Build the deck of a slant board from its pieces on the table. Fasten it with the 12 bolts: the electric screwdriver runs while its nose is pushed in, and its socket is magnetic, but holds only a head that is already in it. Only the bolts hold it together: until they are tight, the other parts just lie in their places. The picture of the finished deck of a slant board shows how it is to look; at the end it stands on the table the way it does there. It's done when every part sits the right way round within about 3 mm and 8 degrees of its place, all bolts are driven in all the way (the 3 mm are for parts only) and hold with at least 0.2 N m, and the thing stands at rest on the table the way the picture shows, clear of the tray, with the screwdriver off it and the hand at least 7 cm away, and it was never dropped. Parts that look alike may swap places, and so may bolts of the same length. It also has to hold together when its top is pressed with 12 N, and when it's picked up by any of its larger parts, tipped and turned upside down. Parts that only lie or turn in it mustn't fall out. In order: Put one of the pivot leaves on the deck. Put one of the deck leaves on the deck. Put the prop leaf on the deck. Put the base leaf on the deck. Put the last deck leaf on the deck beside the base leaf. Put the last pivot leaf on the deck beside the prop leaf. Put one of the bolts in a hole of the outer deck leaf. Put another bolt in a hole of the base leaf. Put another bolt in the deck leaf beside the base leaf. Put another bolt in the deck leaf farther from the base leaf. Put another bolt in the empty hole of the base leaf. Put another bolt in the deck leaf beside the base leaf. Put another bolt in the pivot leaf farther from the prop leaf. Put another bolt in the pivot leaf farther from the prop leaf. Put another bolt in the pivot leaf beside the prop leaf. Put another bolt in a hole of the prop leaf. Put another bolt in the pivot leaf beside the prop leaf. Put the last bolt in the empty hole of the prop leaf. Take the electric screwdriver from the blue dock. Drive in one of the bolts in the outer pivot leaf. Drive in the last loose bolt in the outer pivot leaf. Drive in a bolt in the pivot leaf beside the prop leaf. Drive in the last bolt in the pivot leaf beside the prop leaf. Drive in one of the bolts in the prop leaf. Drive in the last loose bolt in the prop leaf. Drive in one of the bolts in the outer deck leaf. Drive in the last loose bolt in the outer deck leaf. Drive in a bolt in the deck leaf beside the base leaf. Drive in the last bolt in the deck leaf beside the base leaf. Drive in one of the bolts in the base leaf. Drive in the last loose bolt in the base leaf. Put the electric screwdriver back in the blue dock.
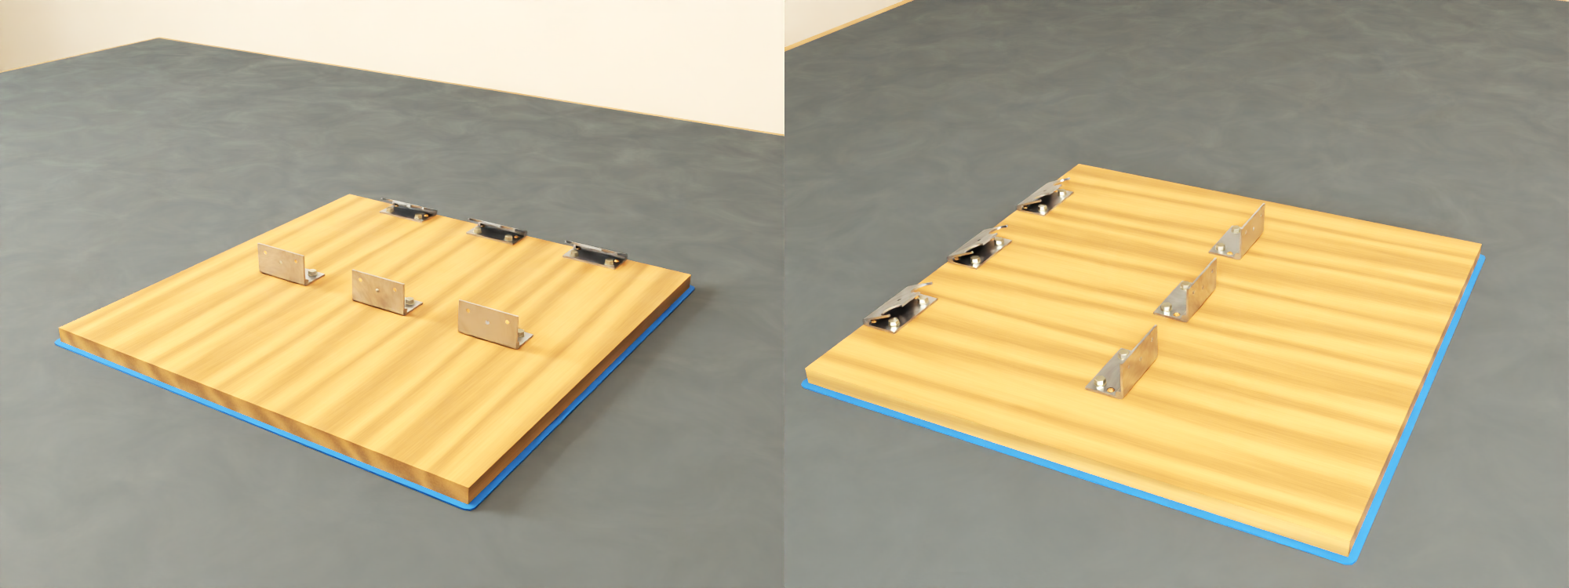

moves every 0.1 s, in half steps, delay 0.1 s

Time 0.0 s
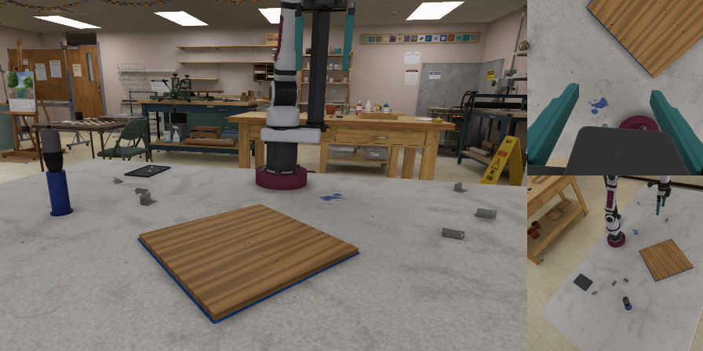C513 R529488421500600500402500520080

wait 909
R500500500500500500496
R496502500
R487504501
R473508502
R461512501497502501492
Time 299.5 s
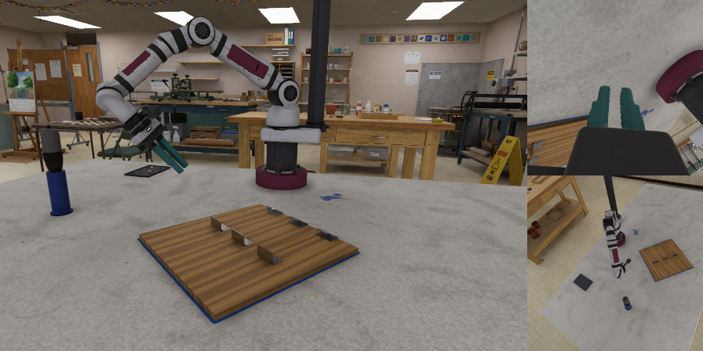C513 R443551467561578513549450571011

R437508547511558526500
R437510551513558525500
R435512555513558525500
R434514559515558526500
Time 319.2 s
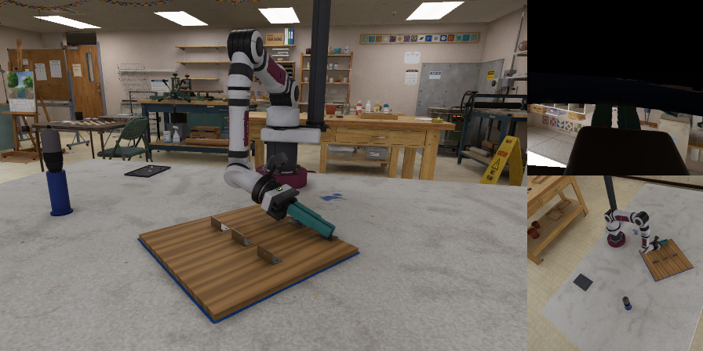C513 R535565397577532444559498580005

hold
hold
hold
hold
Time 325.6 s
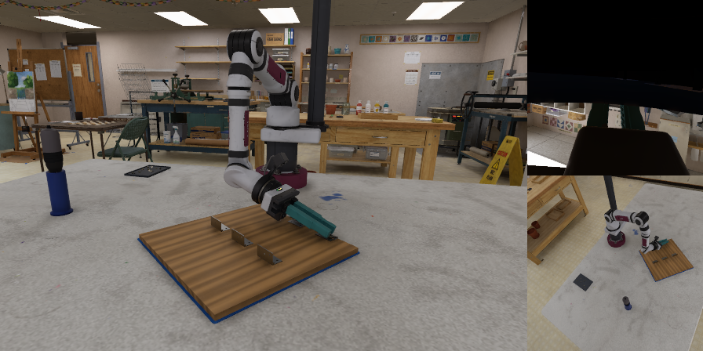C513 R535564397577532444559498580011

R496478500499500502500
R489474500501502503500
R476478501501504503500
R460484503502506505500
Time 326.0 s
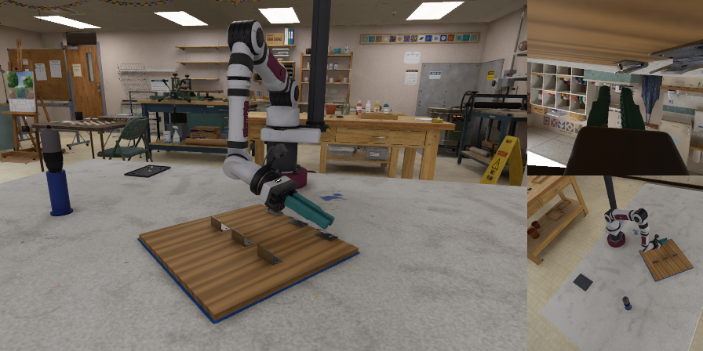C513 R533559397575533443561499579011

R441486505504510510500
R425488507505514513500
R409486514506518516500
R398486520508520517500
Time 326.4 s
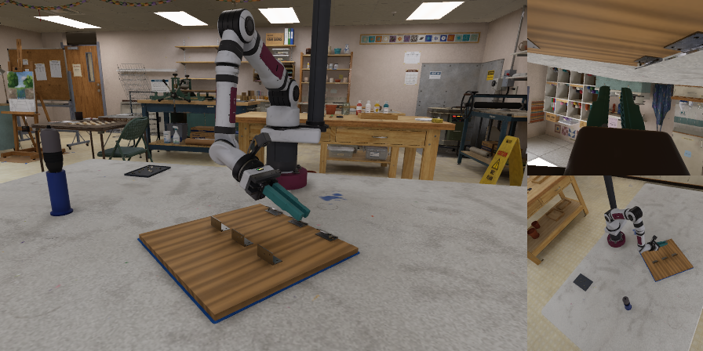C513 R519557399567541438567501574011

R396486525510520517500
R398486531513520516500
R397488537513522516500
R398488541515522517500
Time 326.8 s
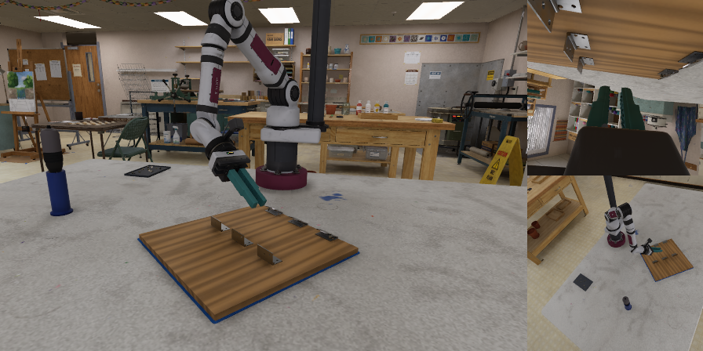C513 R494553407550554432579505561011

R400490547516522518500
R401492549517522516500
R403496554518522514500
R405496560518524514500
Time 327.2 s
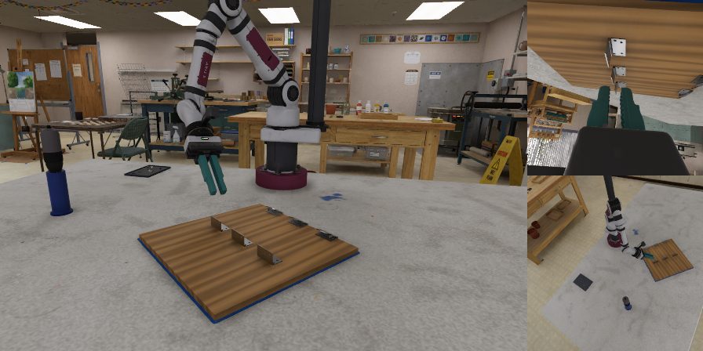C513 R472551418532567433587508549011

R406496562520524515500
R408498563522524514500
R410500568524524510500
R414502574522524509500
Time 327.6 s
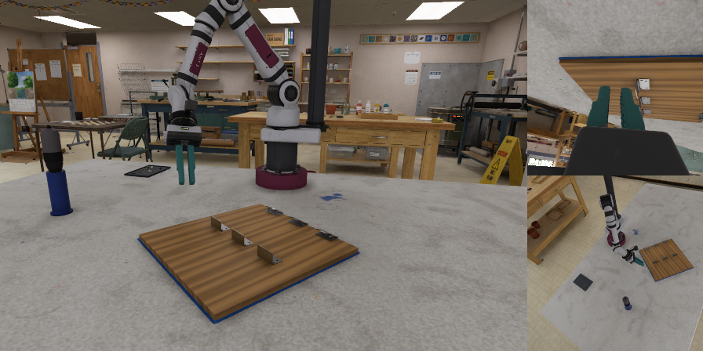C513 R452550433514578439594509534011

R415504577522524509500
R419504579525524508500
R420504581525524506500
R422506582524524504500
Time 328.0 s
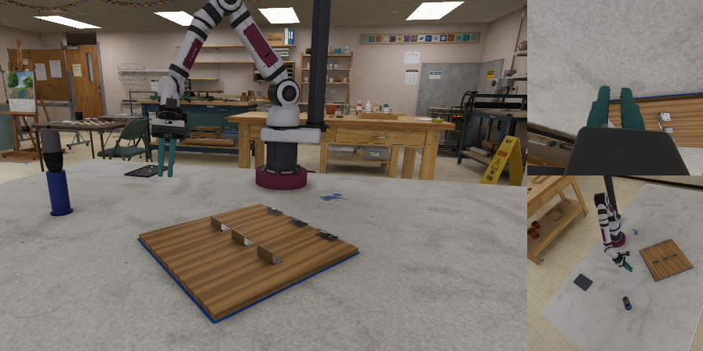C513 R435551450501588452598509518011

R427510584523524503500
R430512588523524501500
R433512591524522499500
R437514593524522499500
